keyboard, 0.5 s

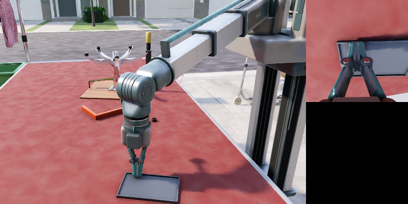R -41 432 614, -1 100 0, 99 0 -14, 0. Base. Camera 456, 0 36 93, 100 0 0

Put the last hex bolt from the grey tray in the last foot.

> a2 f1 s14
